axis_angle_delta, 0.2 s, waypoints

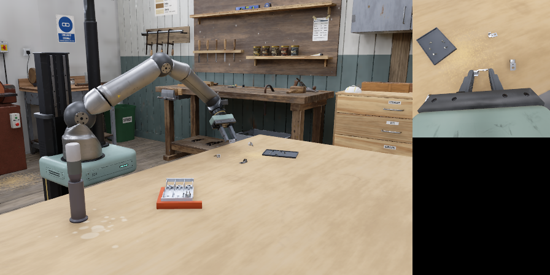R 354 560 64, 65 -25 -72, -36 -93 1, 33. Base. Camera 1280 -786 430, -61 77 -22, 78 62 0

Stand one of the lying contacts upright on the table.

position: 1.3 -2.4 1.7; rotation: 0.34 0.93 -0.15 9.8; gripper: 3.1
base: 0.0 0.0 0.0
